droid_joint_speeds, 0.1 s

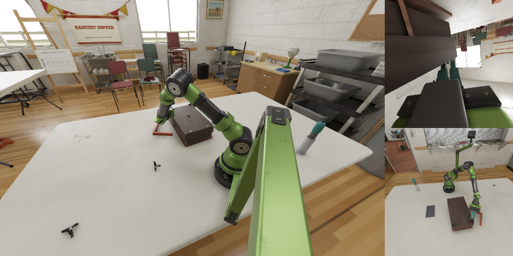R joints -10 45 -22 104 -113 60 -46, 490 -248 120, 32 -91 -26, 94 34 0, 10. Camera 16 421 561, 33 -73 -60, -91 -41 0

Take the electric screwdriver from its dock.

[-0.05, -0.07, 0.00, 0.05, 0.03, 0.03, -0.05, 0.78]
